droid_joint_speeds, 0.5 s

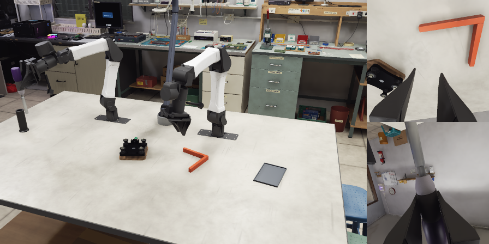R joints -39 -14 113 5 73 -7, 421 -536 281, 90 -36 -23, 36 93 -5, 31. L joints 21 -2 105 64 86 -17, 318 200 123, 18 -15 -97, 63 78 0, 40. Camera 1578 656 777, -86 -30 -41, -33 94 -1

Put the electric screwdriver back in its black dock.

[-0.24, 0.04, -0.02, -0.10, 0.35, 0.15, 0.72, -0.01, 0.00, -0.02, 0.07, 0.00, -0.06, 0.47]
